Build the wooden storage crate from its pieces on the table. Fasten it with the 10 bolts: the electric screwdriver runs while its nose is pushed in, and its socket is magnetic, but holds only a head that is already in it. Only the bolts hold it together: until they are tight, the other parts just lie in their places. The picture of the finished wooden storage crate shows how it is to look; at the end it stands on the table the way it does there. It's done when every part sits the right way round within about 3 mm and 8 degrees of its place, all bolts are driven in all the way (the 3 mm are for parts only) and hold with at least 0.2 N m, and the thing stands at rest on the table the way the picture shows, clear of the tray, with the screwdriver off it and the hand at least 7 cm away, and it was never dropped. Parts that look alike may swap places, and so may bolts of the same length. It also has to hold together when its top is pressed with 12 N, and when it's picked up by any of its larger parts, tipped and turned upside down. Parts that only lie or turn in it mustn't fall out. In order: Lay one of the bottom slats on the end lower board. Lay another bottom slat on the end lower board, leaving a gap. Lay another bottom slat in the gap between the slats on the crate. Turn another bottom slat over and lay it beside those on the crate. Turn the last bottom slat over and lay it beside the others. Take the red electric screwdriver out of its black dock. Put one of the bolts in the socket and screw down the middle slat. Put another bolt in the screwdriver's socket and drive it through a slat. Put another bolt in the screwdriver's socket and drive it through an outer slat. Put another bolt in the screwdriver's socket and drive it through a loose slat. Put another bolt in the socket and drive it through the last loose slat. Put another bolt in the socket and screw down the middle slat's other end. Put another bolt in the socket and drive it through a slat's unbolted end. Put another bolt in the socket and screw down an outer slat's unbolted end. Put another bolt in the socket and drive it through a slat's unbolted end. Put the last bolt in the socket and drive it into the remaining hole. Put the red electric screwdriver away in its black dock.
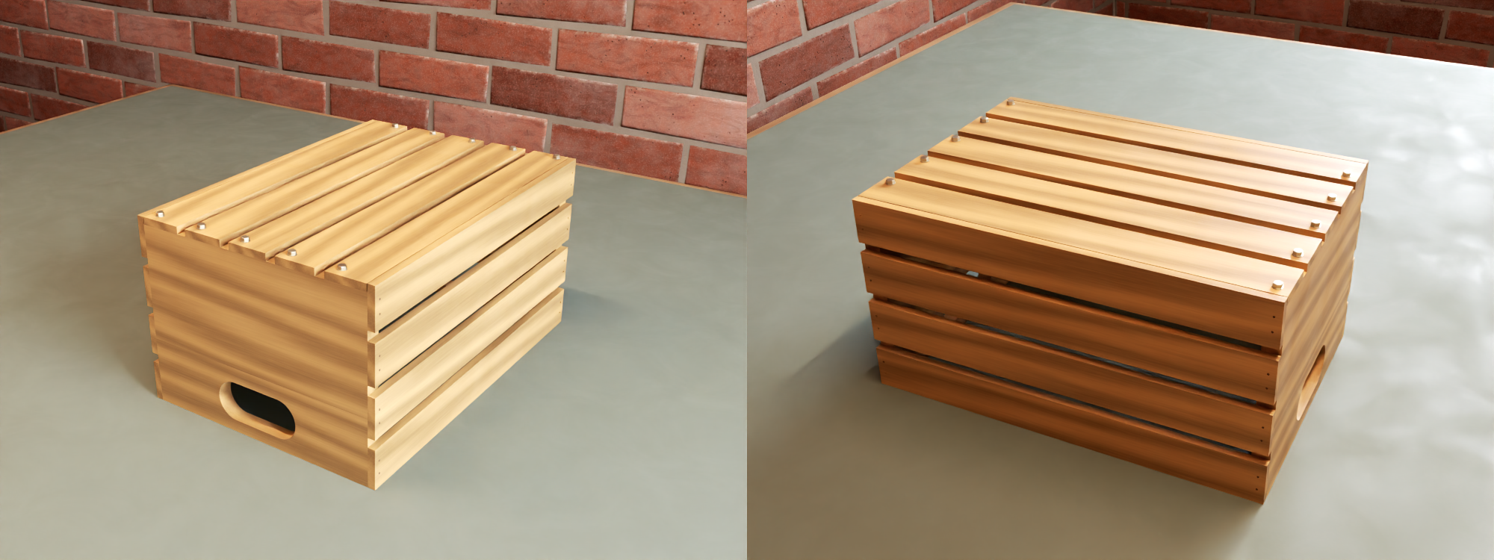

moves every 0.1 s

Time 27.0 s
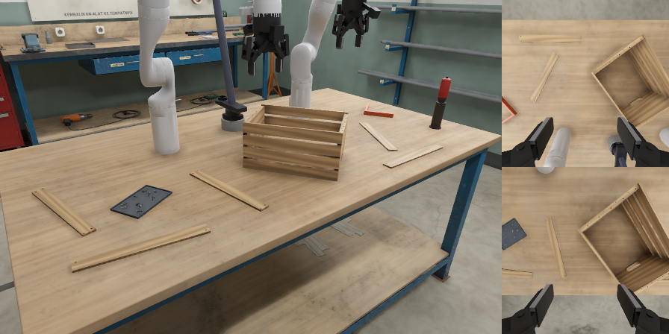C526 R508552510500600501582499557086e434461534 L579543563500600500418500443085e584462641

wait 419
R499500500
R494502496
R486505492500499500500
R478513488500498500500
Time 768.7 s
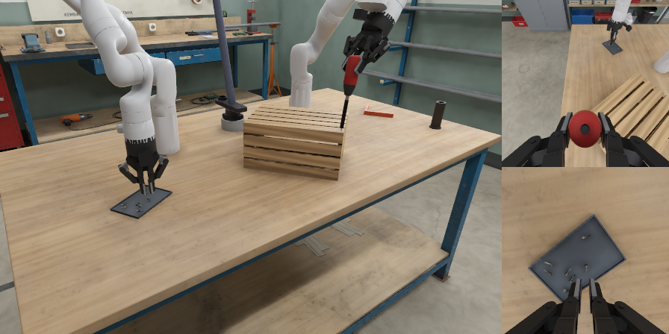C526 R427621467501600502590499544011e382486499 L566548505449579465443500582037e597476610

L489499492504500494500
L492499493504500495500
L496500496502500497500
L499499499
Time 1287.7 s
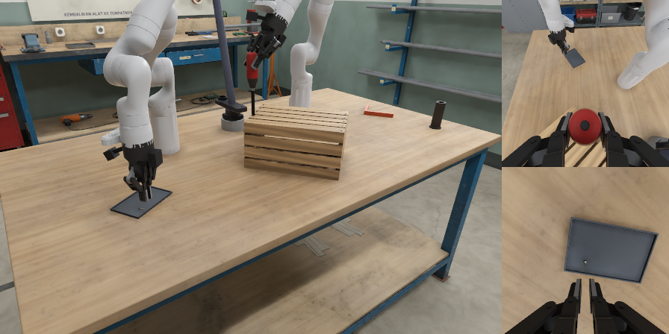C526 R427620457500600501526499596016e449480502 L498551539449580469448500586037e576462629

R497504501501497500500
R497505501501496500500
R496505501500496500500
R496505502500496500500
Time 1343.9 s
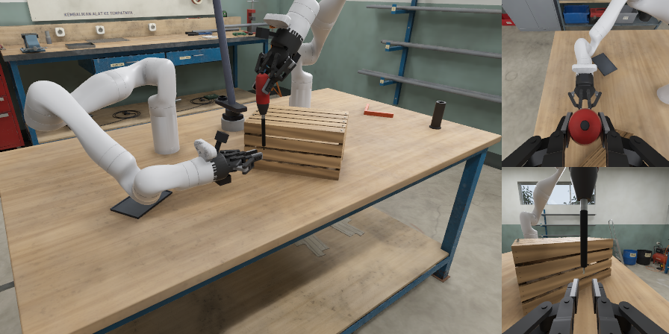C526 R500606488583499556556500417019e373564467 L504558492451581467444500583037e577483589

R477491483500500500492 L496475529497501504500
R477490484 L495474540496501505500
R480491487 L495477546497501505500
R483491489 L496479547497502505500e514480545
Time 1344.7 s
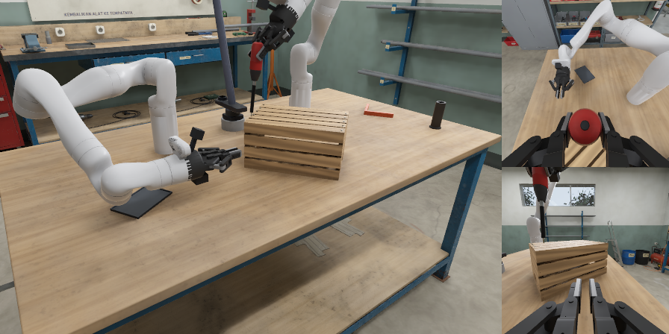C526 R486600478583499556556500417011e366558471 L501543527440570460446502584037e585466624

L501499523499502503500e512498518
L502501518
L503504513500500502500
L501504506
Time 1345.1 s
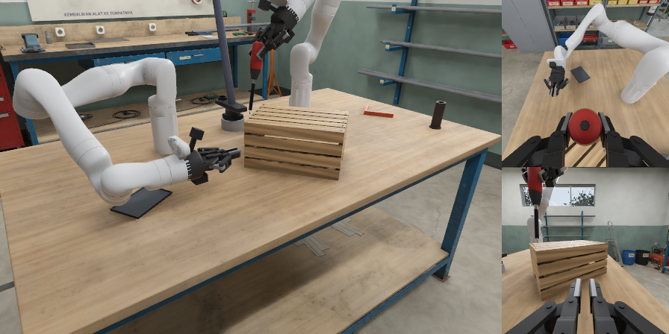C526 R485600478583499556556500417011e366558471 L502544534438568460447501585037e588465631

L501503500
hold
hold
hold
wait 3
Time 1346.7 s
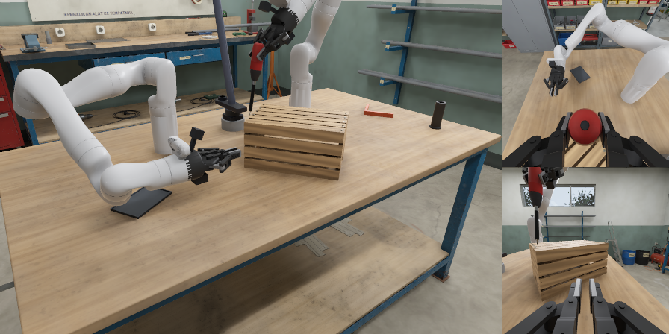C526 R485600478583499556556500417011e366558471 L502544534438568460447501585037e589465630

hold
hold
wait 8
L500501500
L500505501
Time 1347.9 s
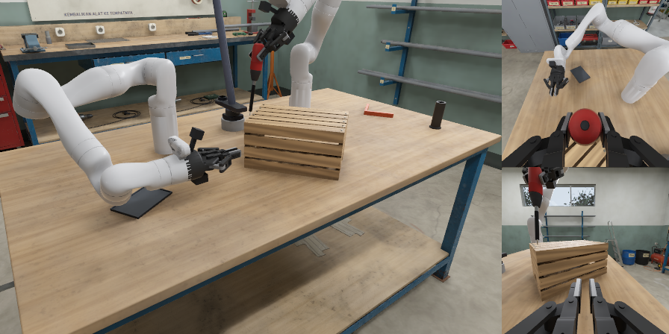C526 R485600478583499556556500417011e366558471 L502545534438568460447501585037e589465630

L500507501
L500506501
L500505500
L500504500
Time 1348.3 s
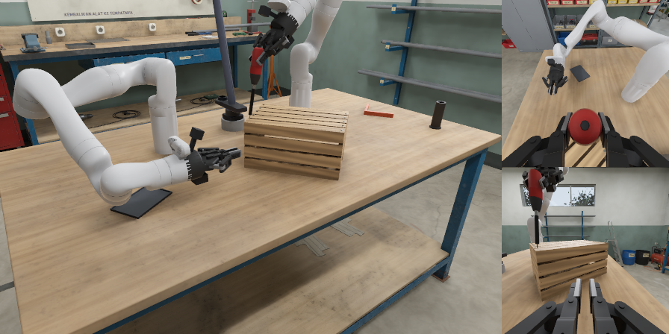C526 R485600478583499556556500417011e366558471 L502548534438568461447501585037e590466629

L500502500
L500501500
L497501498501500498500
L493499495503501496500
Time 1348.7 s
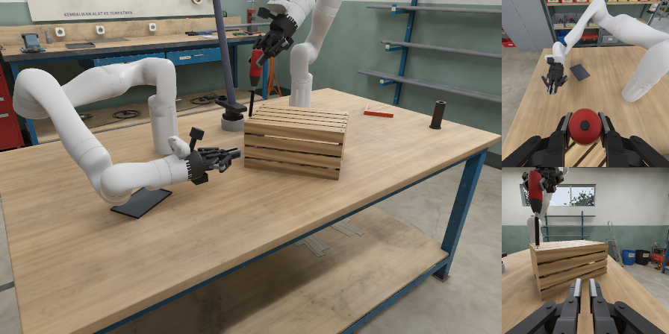C526 R485600478583499556556500417011e366558471 L501549534438568461447501585037e589466628

L490498493504500494500
L490498494504500494500
L490499494503500494500
L490499493504500494500
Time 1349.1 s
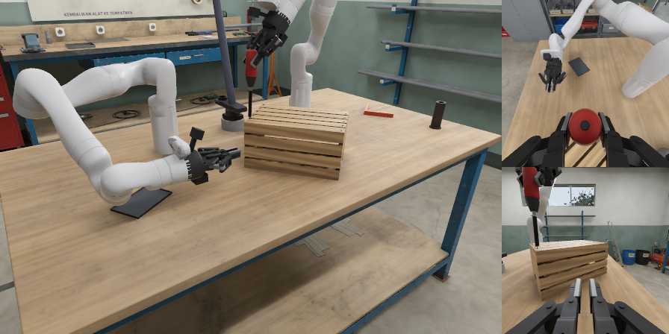C526 R486600478583499556556500417011e366558471 L497548531444576466448500585037e580465623

L492499494503499495500
hold
hold
hold
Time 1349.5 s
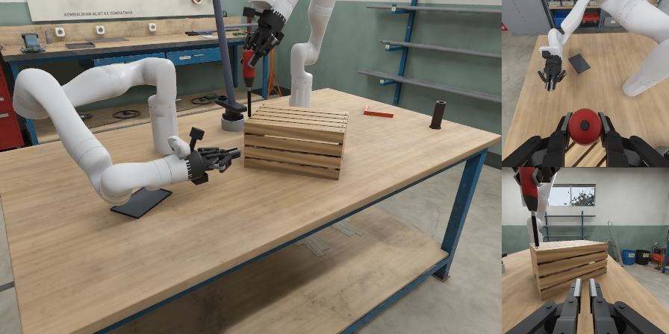C526 R485600478583499556556500417011e366558471 L495548529448579468447500585037e576465621

hold
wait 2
L500500500
L500504500
L500508500
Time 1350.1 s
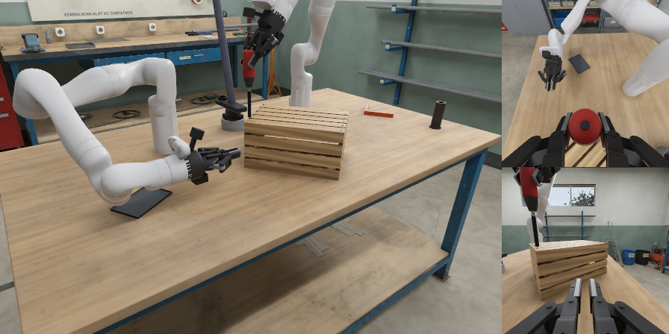C526 R485600478583499556556500417011e366558471 L495549529448579468447500585037e576465621

L500506500
L500505500
hold
hold
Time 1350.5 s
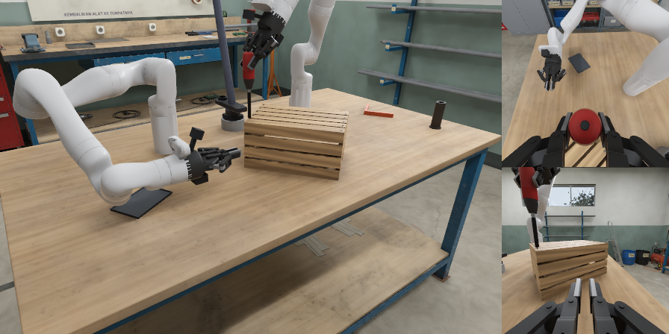C526 R485600478583499556556500417011e366558471 L495550529448579468447500585037e576465620

hold
hold
L501504499e494498502
L501505499
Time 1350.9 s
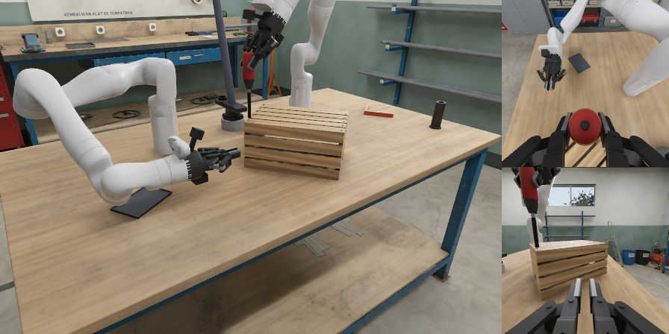C526 R485600478583499556556500417011e366558471 L495550529448579468447500585037e575464621

L500506500
hold
hold
L501505499
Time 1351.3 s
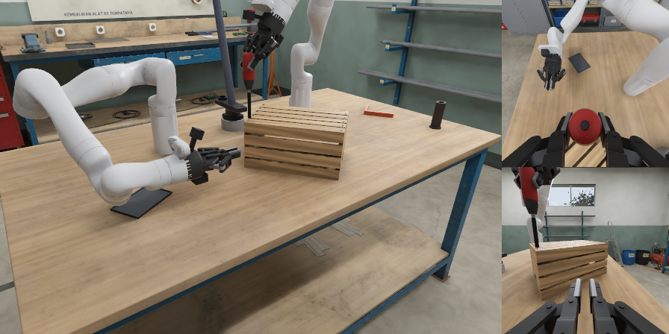C526 R485600478583499556556500417011e366558471 L495550529449579468447500585037e574464621

hold
L501506500
hold
hold
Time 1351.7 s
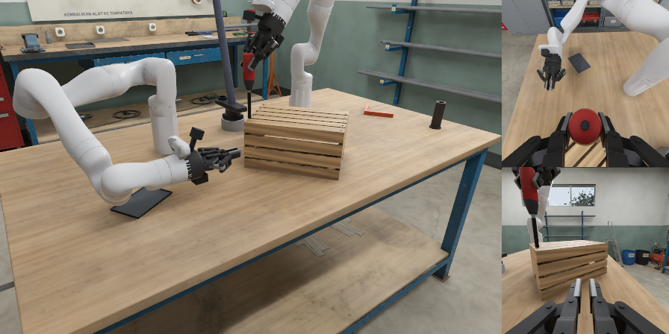C526 R485600478583499556556500417011e366558471 L495551529448579468447500585037e574464621

hold
L500506499
hold
hold
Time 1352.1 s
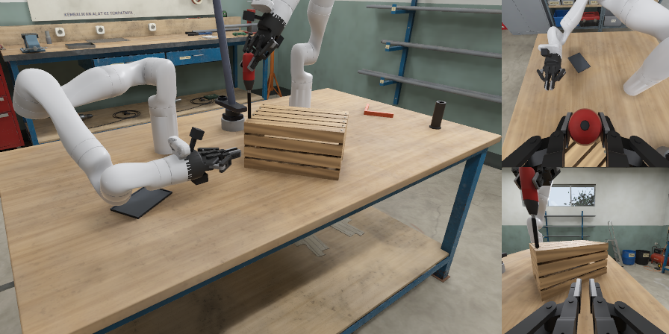C526 R485600478583499556556500417011e366558471 L495551529448579468447500585037e574464621

hold
hold
hold
hold
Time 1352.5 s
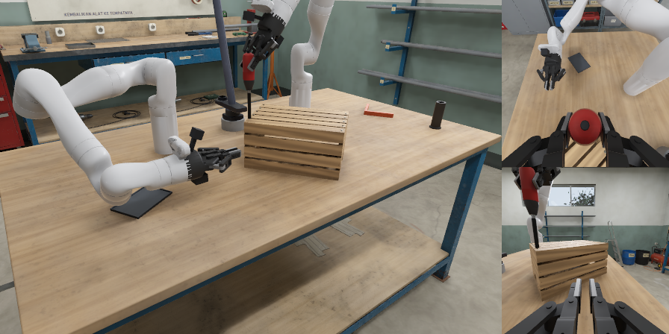C526 R485600478583499556556500417011e366558471 L495551529448579468447500585037e574464621

L501506500
hold
hold
hold
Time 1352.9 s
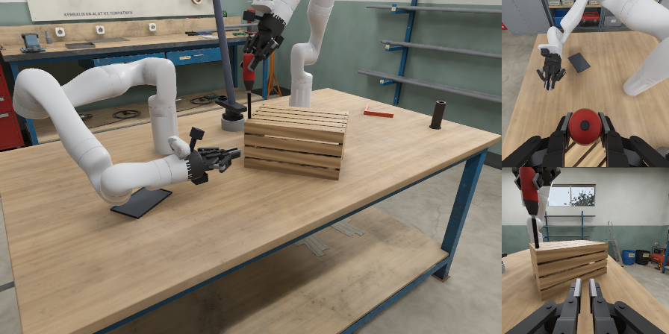C526 R485600478583499556556500417011e366558471 L495551529448579468447500585037e574464621

L500506500
L500507500
hold
hold
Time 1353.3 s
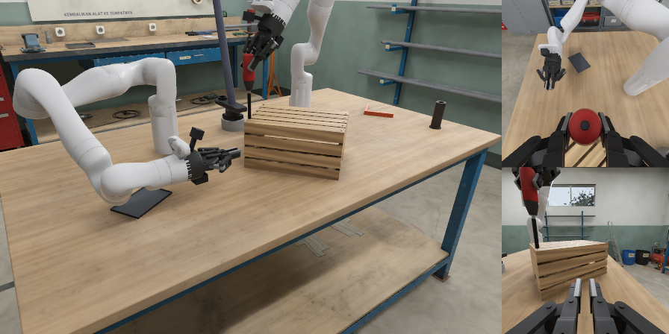C526 R485600478583499556556500417011e366558471 L495551529449579468447500585037e574464621

hold
hold
hold
hold
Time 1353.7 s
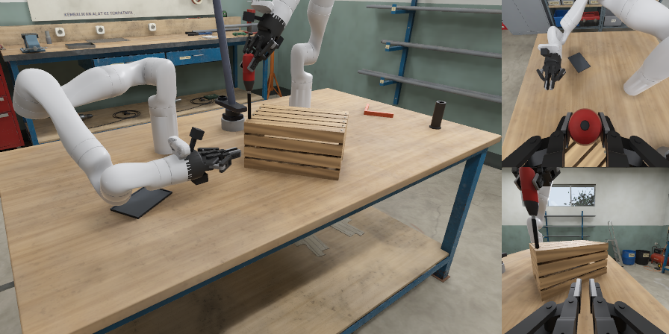C526 R485600478583499556556500417011e366558471 L495551529449579468447500585037e574464621

L501507500
hold
hold
hold
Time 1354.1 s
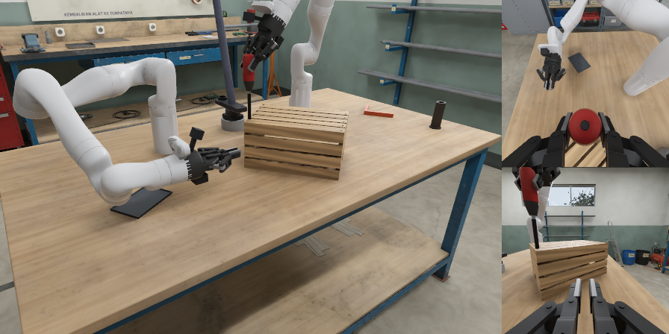C526 R485600478583499556556500417011e366558471 L495551529448579468447500585037e574464621

hold
hold
hold
L500507499
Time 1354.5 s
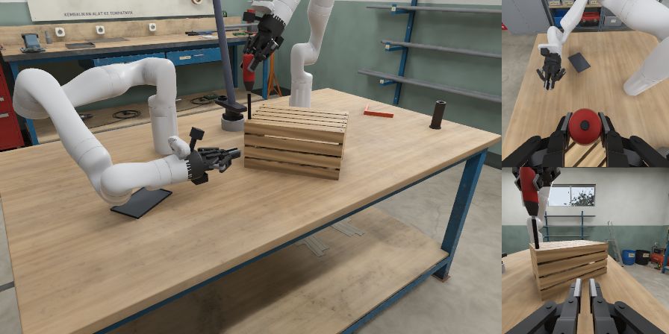C526 R485600478583499556556500417011e366558471 L495551529448579468447500585037e574464621

hold
hold
hold
hold
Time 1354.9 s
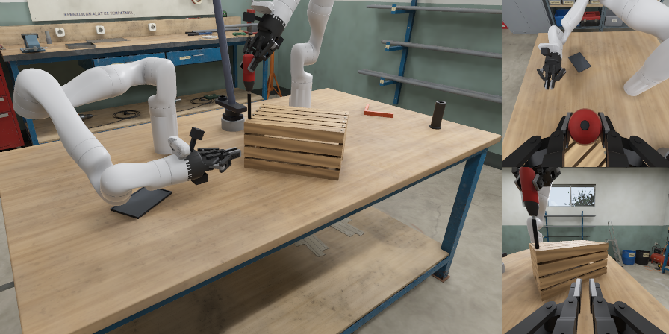C526 R485600478583499556556500417011e366558471 L495551529449579468446500584037e574464621

hold
hold
hold
hold
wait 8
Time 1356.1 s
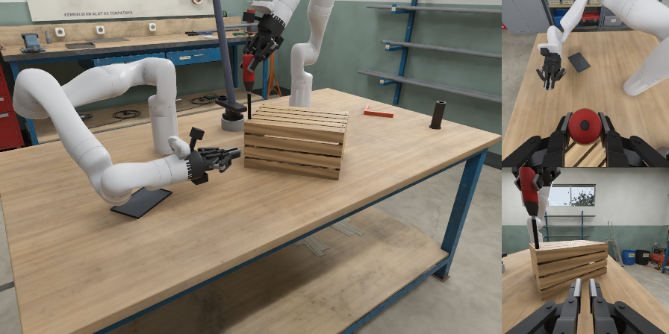C526 R485600478583499556556500417011e366558471 L495551529448579468447500585037e574464620

hold
hold
hold
hold
